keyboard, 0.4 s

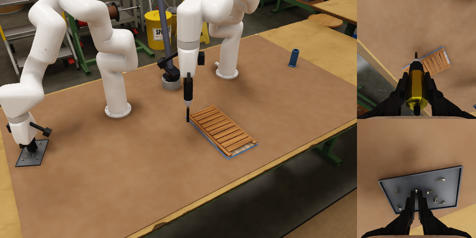R -608 869 890, 0 100 0, -9 0 -100, 7. L 31 603 941, 0 100 1, -1 -1 100, 33. Camera 900, 0 64 77, 100 1 0

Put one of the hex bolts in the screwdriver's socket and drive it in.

R> a1 f3 z2 L> x33
